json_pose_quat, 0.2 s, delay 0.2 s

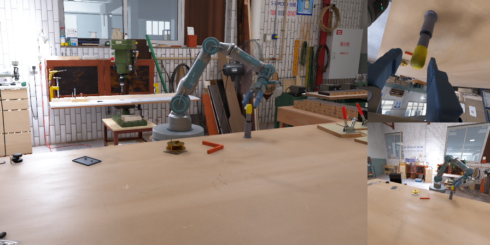R 388 320 194, 33 -56 -76, 86 50 0, 58. Base. Camera 2068 -883 534, -89 40 -22, 41 91 1
{"arm": {"position": [0.388, 0.320, 0.194], "rotation": [0.299, 0.468, 0.814, -0.170], "gripper": 0.058}, "base": [0.000, 0.000, 0.000]}

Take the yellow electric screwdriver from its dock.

{"arm": {"position": [0.395, 0.300, 0.170]}}
